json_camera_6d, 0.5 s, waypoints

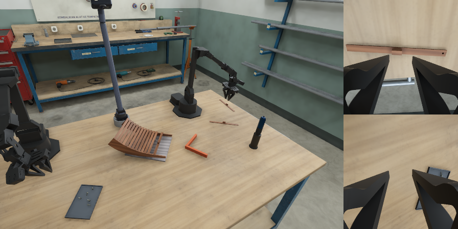R -520 241 808, 30 70 65, 91 -41 2, 31. L 427 -123 1492, -3 84 55, -37 -52 77, 32. Camera 751, 4 -84 -54
{"right": {"position": [-0.520, 0.241, 0.808], "rotation": [-0.280, -0.587, 0.759, 0.911, -0.413, 0.017], "gripper": 0.031}, "left": {"position": [0.427, -0.123, 1.492], "rotation": [-0.930, 0.176, -0.322, -0.365, -0.520, 0.772], "gripper": 0.032}}

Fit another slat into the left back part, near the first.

{"right": {"position": [-0.631, 0.258, 0.781], "rotation": [0.055, -0.756, 0.652, 0.957, -0.147, -0.251], "gripper": 0.032}, "left": {"position": [0.427, -0.124, 1.492], "rotation": [-0.930, 0.177, -0.322, -0.366, -0.520, 0.772], "gripper": 0.032}}
